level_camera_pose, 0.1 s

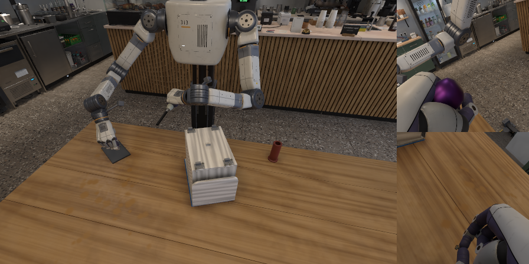R -380 630 682, 16 99 4, 33 -1 -94, 0, tips 18 41 106, 19 53 108, 7 45 63, -10 43 56, -22 41 51. L -101 476 813, -13 87 47, 83 35 -43, 0, tips 36 -65 102, 20 -36 71, 5 -35 70, -9 -32 63, -22 -31 61. Base. Camera 712, 0 62 79, 100 0 0
R405658420516599504533499406000t500500500i500500500m500500500r500500500l500500500 L475619453487587547583535457000t500500500i500500500m500500500r500500500l500500500 B500500500

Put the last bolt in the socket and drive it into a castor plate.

R414652417519598509544500410000t502512493i502489493r500500499l501500501 Lt498495497i502493482m502490487r499490492l499489488
